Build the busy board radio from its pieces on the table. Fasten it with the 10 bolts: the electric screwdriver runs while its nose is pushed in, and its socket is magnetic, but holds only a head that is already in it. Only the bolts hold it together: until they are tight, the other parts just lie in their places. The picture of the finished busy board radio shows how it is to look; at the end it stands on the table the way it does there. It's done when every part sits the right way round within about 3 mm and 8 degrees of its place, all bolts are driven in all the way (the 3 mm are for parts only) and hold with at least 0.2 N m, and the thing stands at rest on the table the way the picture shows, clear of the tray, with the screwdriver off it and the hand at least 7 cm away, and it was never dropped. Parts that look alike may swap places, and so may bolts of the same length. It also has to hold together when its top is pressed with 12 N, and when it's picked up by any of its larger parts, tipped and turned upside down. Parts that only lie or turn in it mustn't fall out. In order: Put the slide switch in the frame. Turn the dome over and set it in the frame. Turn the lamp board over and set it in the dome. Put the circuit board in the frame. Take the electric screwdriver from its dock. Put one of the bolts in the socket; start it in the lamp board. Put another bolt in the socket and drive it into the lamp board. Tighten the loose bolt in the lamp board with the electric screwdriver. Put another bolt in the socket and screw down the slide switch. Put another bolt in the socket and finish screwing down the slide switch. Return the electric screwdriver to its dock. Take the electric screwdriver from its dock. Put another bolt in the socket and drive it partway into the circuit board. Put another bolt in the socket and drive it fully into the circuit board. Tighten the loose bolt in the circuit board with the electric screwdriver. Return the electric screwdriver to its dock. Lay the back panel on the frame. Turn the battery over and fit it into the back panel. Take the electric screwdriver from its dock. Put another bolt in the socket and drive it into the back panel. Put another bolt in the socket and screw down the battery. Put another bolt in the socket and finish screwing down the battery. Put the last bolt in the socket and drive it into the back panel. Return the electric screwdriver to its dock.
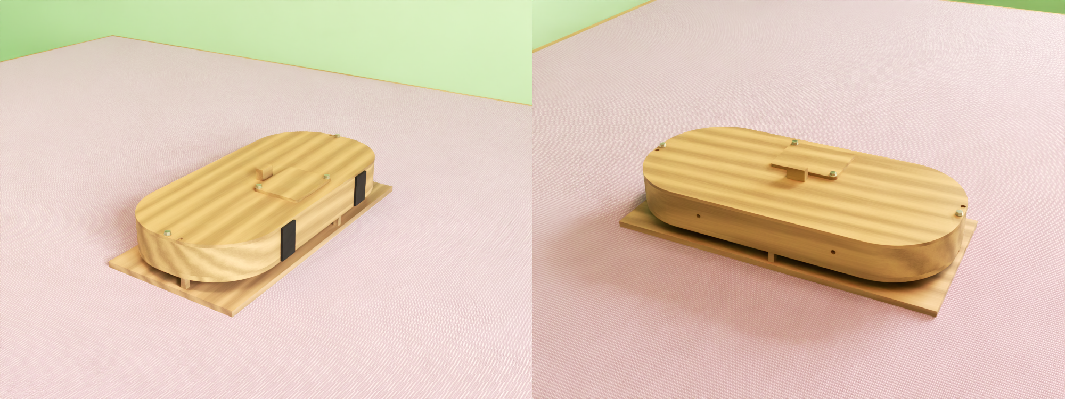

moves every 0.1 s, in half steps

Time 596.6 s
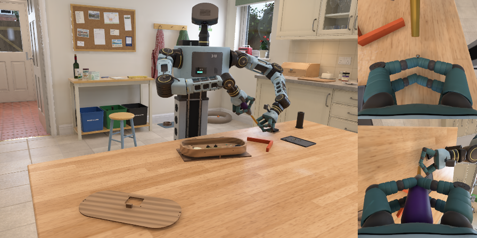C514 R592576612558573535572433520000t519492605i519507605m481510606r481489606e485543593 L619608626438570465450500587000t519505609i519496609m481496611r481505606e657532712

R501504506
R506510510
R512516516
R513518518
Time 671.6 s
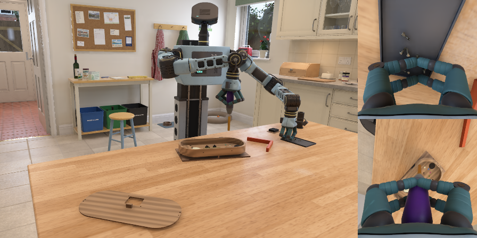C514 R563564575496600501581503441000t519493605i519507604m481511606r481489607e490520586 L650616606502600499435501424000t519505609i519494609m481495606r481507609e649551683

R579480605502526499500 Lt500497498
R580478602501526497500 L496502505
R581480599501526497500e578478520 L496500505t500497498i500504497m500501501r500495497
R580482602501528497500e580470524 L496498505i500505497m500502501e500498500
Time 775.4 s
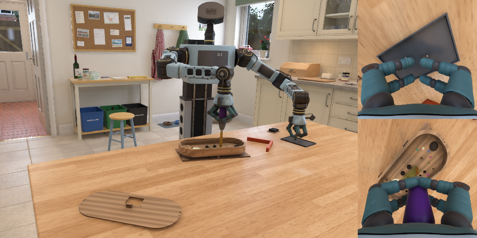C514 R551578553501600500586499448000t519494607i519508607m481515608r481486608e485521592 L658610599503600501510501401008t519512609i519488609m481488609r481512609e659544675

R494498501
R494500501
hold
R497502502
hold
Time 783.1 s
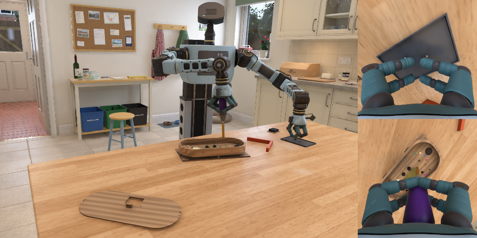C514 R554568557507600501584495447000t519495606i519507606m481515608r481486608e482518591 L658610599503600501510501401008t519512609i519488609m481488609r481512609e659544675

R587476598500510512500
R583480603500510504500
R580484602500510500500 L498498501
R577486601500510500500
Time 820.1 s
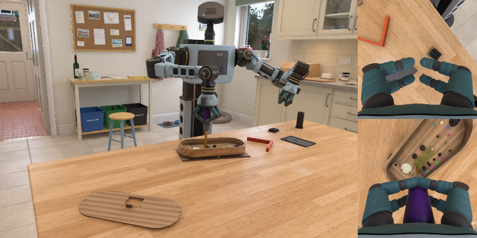C514 R533578546500600499586499448000t519495606i519506606m481514608r481487608e473521594 L643572623466594506519500598008t519512609i519488609m481488609r481512609e664542693

R497498506
R496498509
hold
hold
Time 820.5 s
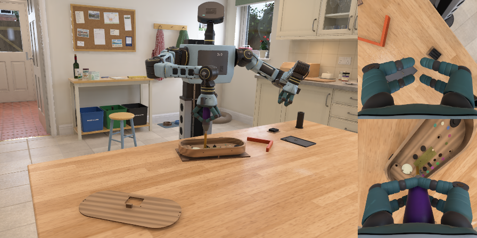C514 R532578547500600499586499448000t519495606i519506606m481514608r481487608e472521594 L643571623466594506519500598008t519512609i519488609m481488609r481512609e664542693

R500498500
R503498496
R502498495
R502498495
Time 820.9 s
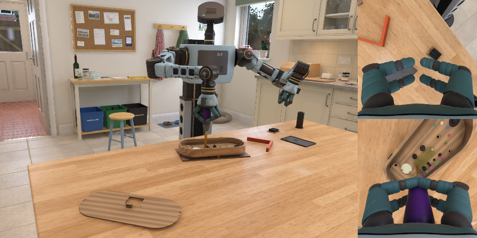C514 R533578546500600499586499448000t519495606i519506606m481514608r481487608e473521594 L643572623466594506519500598008t519512609i519488609m481488609r481512609e664542693

hold
R498498501
R498498505
R497498506
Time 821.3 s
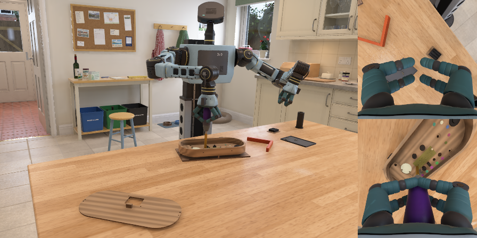C514 R533578546500600499586500448000t519495606i519506606m481514608r481487608e473521594 L643571623466594506519500598008t519512609i519488609m481488609r481512609e664542693

R494498506
R493498504
hold
R497500502
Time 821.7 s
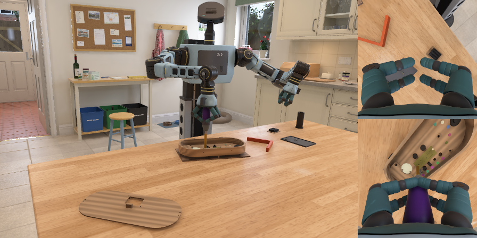C514 R532578546500600499586499448000t519495606i519506605m481514608r481487608e472521594 L644572623466594506519500598008t519512609i519488609m481488609r481512609e664542693

R499500503
R502498503
R505498504
R506498503
hold
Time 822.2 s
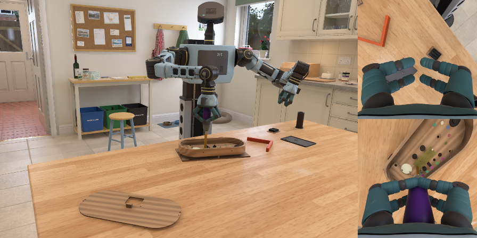C514 R533578546500600499586499448000t519495606i519506605m481514608r481487608e473521594 L643572623466594506519500598008t519512609i519488609m481488609r481512609e664542693

R501498502
R497500502
R496500500
hold
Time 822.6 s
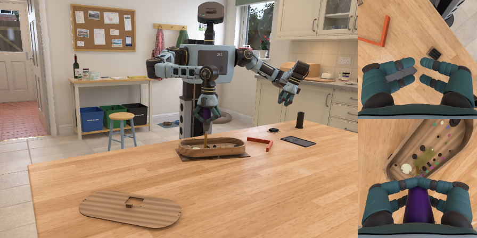C514 R533578546500600499586500448000t519495606i519506605m481514608r481487608e473522594 L643571623466594506519500598008t519512609i519488609m481488609r481512609e664542693

R498502501
R498502501
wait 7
R498504501
hold
hold
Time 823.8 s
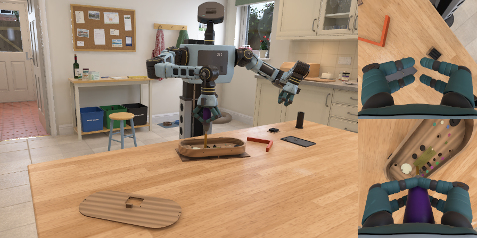C514 R533578546500600499586499448000t519495606i519506605m481514608r481487608e473522594 L644571623466594506519500598008t519512609i519488609m481488609r481512609e664542693

R499504503
hold
R499506503
hold
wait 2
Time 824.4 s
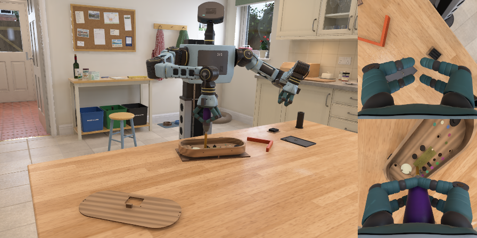C514 R533578546500600499586499448000t519495606i519506605m481514608r481487608e473522594 L644571623466594506519501598008t519512609i519488609m481488609r481512609e664542693

R497506502
hold
hold
hold
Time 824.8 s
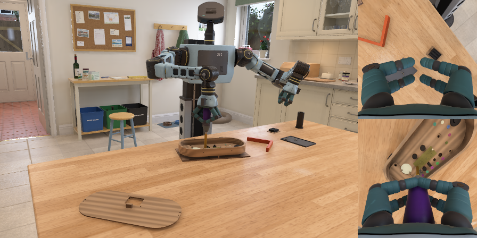C514 R532579546500600499586499448000t519495606i519506605m481514608r481487608e473522594 L644571623466594506519501598008t519512609i519488609m481488609r481512609e664542693

R498506501
hold
hold
hold
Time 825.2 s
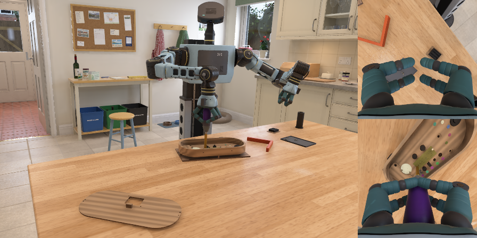C514 R532579546500600499586499448000t519495606i519506605m481514608r481487608e473522594 L644571623466594506519501598008t519512609i519488609m481488609r481512609e664542693

hold
hold
hold
hold
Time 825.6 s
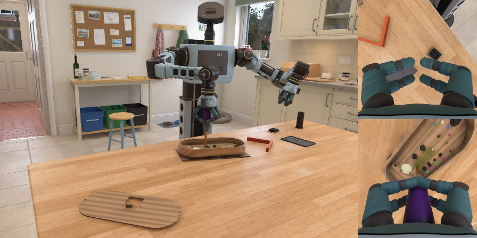C514 R532579546500600499586499448000t519495606i519506605m481514608r481487608e473522594 L644571623466594506519500598008t519512609i519488609m481488609r481512609e664542693

hold
hold
hold
hold
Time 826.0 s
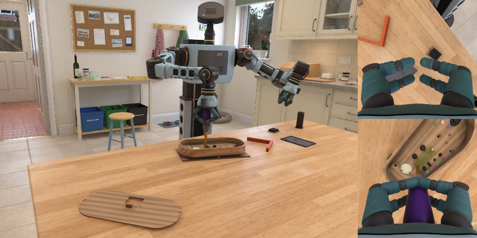C514 R532579546500600499586499448000t519495606i519506605m481514608r481487608e473522594 L644571623466594506519500598008t519512609i519488609m481488609r481512609e664542693

R499506503
hold
hold
hold
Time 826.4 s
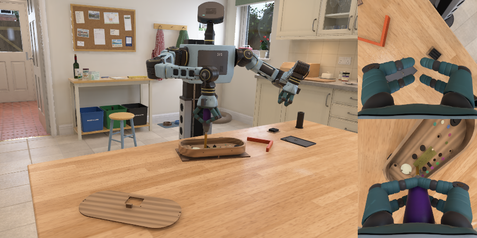C514 R533579546500600499586499448000t519495606i519506605m481514608r481487608e473522594 L643571623466594506519500598008t519512609i519488609m481488609r481512609e664542693

R497506502
hold
hold
hold
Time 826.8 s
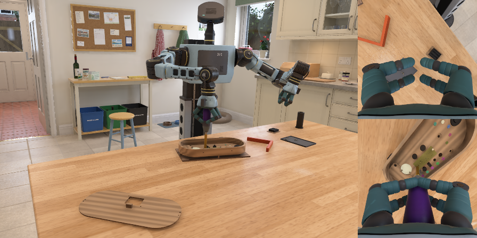C514 R532579546500600499586499448000t519495606i519506605m481514608r481487608e473522594 L644571623466594506519501598008t519512609i519488609m481488609r481512609e664542693

R498506501
hold
hold
hold
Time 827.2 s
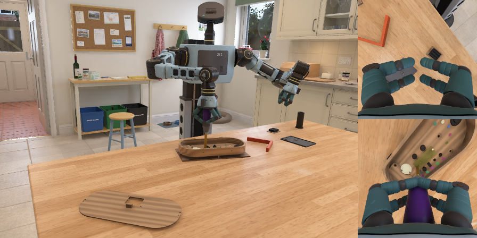C514 R532579546500600499586499448000t519495606i519506605m481514608r481487608e473522594 L644571623466594506519501598008t519512609i519488609m481488609r481512609e664542693

hold
hold
R499506503
hold
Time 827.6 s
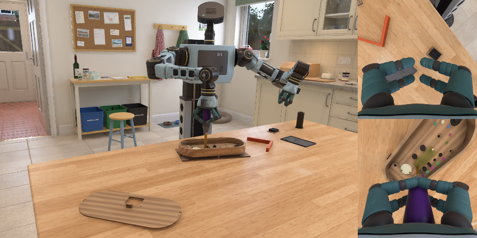C514 R533579546500600499586499448000t519495606i519506605m481514608r481487608e473522594 L644571623466594506519501598008t519512609i519488609m481488609r481512609e664542693

hold
hold
hold
R498506501
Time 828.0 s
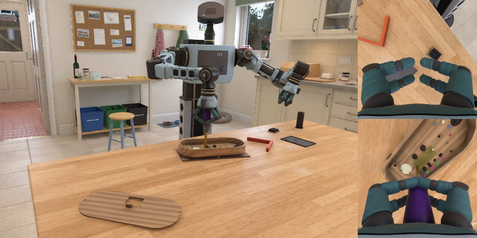C514 R533580546500600499586499449000t519495606i519506605m481515608r481487608e473522594 L643571623466594506519500598008t519512609i519488609m481488609r481512609e664542693

hold
hold
hold
hold
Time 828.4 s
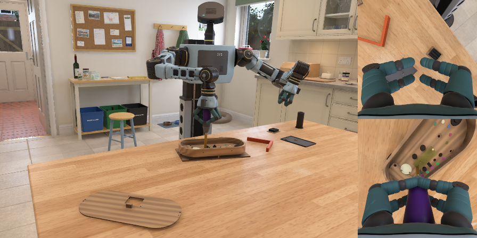C514 R533580546500600499586499448000t519495606i519506605m481514608r481487608e473522594 L644571623466594506519500598008t519512609i519488609m481488609r481512609e664542693

hold
hold
hold
R497502502
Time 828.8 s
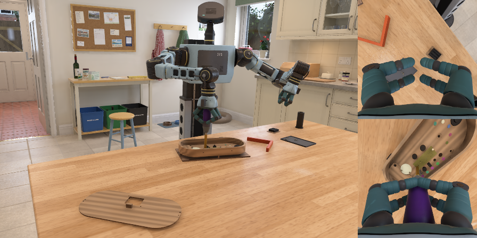C514 R533580546500600499586499448000t519495606i519506605m481514608r481487608e473522594 L644571623466594506519501598008t519512609i519488609m481488609r481512609e664542693

R496496500
R484494500500500488500
R467498498500500472500
R452502500502500458500
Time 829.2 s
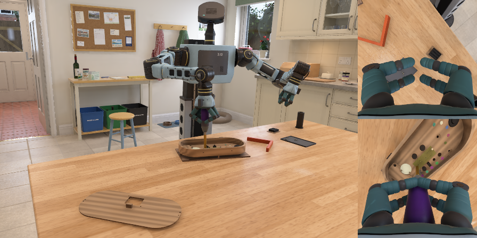C514 R530579546509600499585492449000t519495606i519506605m481514608r481487608e469523595 L644572623465594506519500598008t519512609i519488609m481488609r481512609e664542693

R444506499503500452500
R444510499502500451500
R446514498502500451500
R449520499502500451500
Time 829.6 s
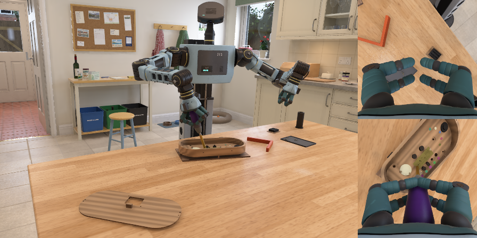C514 R523580546533594501581472449000t519495606i519506605m481514608r481487608e455525603 L643571623466594506519500598008t519512609i519488609m481488609r481512609e664542693

R450522501503502452500
R461516499501502465500
R474506499
R487494498 L501500502
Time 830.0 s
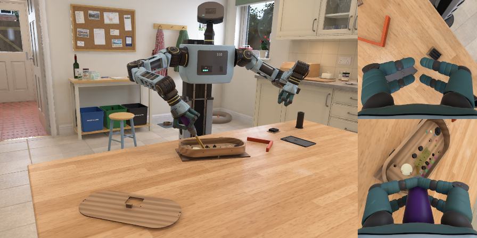C514 R516583545554584501572455448000t519495606i519506605m481514608r481487608e448527609 L643571623466594506519500598008t519512609i519488609m481488609r481512609e664542693

R494486501499500498500
hold
hold
hold
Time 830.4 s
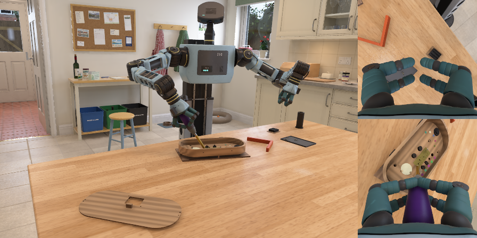C514 R515582545554584501572454448000t519495606i519506605m481514608r481487608e447526610 L643571623466594506519500598008t519512609i519488609m481488609r481512609e664542693

R498496501
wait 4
R500496504
R502492503499500503500
R509484504499500510500
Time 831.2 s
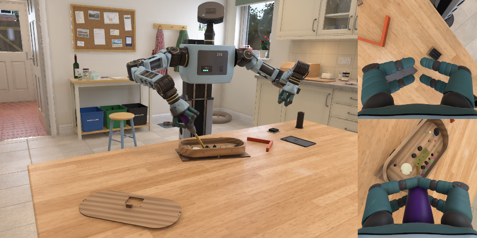C514 R515581545553585501572455448000t519495606i519506605m481514608r481487608e447526610 L643571623466594506519500598008t519512609i519488609m481488609r481512609e664542693

R519474505499500519500
R533464506499500531500
R547454506497500540500
R556450505498500549500
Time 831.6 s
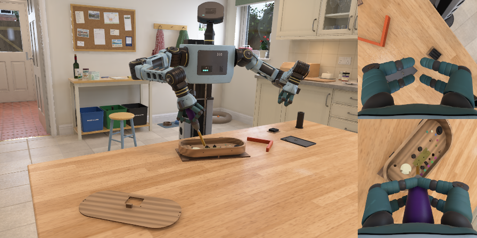C514 R521576546537593500579468448000t519495606i519506605m481514607r481487608e451524606 L643571623466594506519500598008t519512609i519488609m481488609r481512609e664542693

R563448506498500554500e588470439
R560454505497500552500
R554462502497500548500
R540472503497500536500
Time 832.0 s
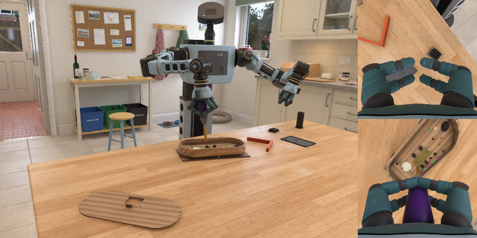C514 R530569546509600499585492449000t519495606i519506605m481514607r481487608e466520596 L644572623466594506519500598008t519512609i519488609m481488609r481512609e664542693

R528480505499500526500
R515486506499500514500
hold
hold
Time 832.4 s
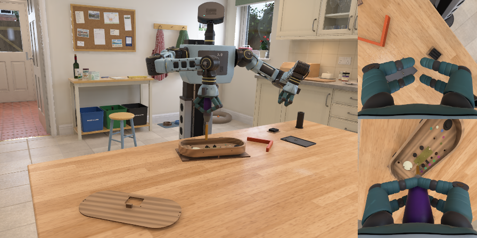C514 R533567546500600499586500448000t519495606i519506605m481514607r481487608e473518593 L644571623466594506519500598008t519512609i519488609m481488609r481512609e664542693

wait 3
R501496502
R507496505
R517496509
R536496519
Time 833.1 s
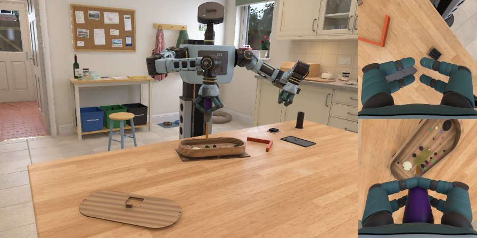C514 R534567547500600499586500448000t519495606i519506605m481514607r481487608e474518593 L643571623466594506519500598008t519512609i519488609m481488609r481512609e664542693

R558494525
R577494530
R586498530
R577506528498500501500
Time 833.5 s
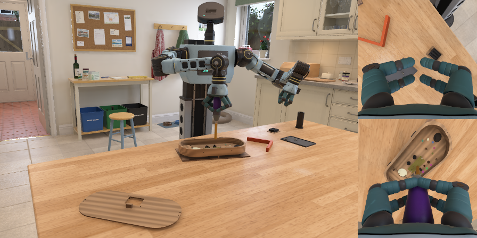C514 R544567550500600499586500449000t519495606i519506605m481514607r481487608e482519592 L643572623466594506519500598008t519512609i519488609m481488609r481512609e664542693

R563516522
R538526515
R518532508500500500500
R503528505e507506501
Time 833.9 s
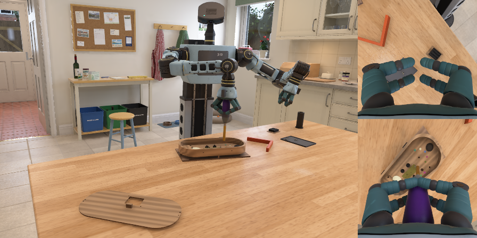C514 R554571553499600499586500448000t519495606i519506605m481514607r481487608e489520591 L644572623466594506519500598008t519512609i519488609m481488609r481512609e664542693

R497518504
hold
R497500502
hold
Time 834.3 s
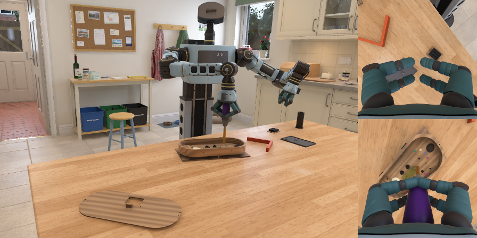C514 R554574554499600499586500448000t519495606i519506605m481514607r481487608e488521591 L644572623466594506519500598008t519512609i519488609m481488609r481512609e664542693

hold
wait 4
R494500501
R489502501
R482504501
